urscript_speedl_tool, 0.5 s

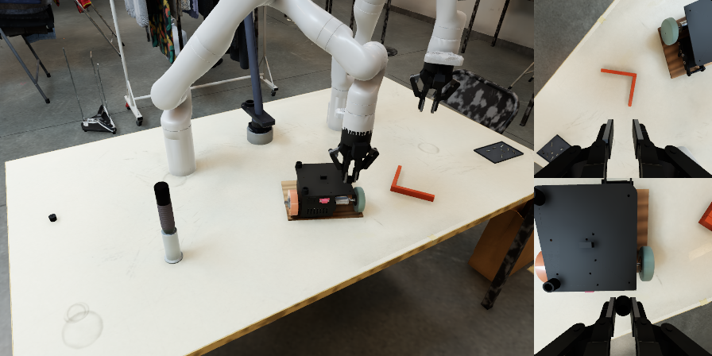R 231 625 888, 0 100 0, 100 0 6, 18. L 463 496 1052, 0 100 0, -96 0 29, 24. Camera 787, 1 59 81, 100 -1 0

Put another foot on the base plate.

speedl(in_tool([0.015, 0.017, 0.019, 0.00, 0.00, -0.04]), a=5) # right
rq_move(255) # right
speedl(in_tool([0.000, 0.000, 0.000, 0.00, 0.00, 0.00]), a=5) # left
rq_move(183) # left
